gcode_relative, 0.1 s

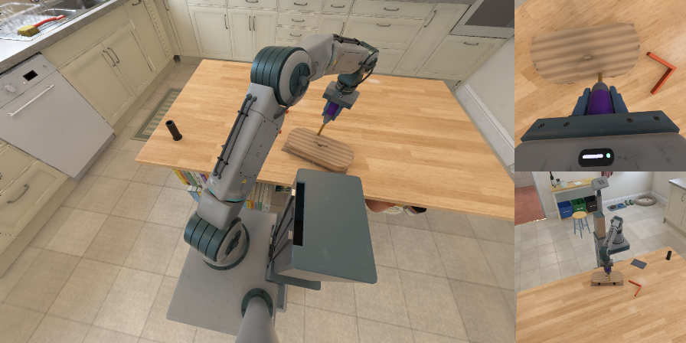R -261 -539 187, 7 -6 -100, 92 -39 9, 34. Base. Head -80 58. Camera -65 82 668, 9 -52 -85, -99 -17 0

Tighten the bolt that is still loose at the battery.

G91 G1 X-4.9 Y3.6 Z-1.3 A-1.6 B-2.2 C0.0 S24.4
